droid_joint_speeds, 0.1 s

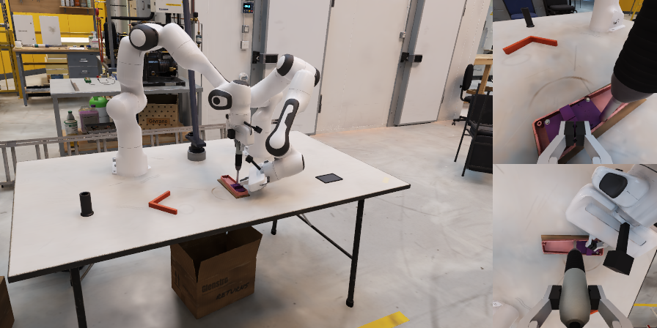R joints 52 8 -4 130 2 41 -44, 420 38 202, 0 2 -100, 100 0 0, 30. L joints -13 46 35 121 51 54 33, 468 37 50, -46 -79 -41, -86 50 0, 2. Camera 1811 -701 746, -81 45 -37, 47 88 5

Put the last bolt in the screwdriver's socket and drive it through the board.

[0.00, 0.00, 0.00, 0.00, 0.00, 0.00, 0.00, 0.75, 0.00, 0.00, 0.00, 0.00, 0.00, 0.00, 0.00, 0.92]
